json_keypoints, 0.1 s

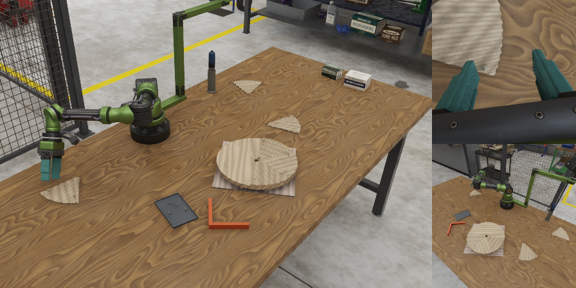R 35 -492 76, 33 -45 -83, 47 -68 56, 68. Camera 1272 -1065 1079, -53 63 -57, 76 65 2
{"arm": {"points": [-4.9, -438.3, 175.2, 14.6, -462.1, 51.1, 55.8, -522.6, 100.6]}}

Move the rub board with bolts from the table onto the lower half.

{"arm": {"points": [1.3, -441.9, 182.3, 11.4, -463.9, 56.7, 64.8, -518.2, 101.7]}}
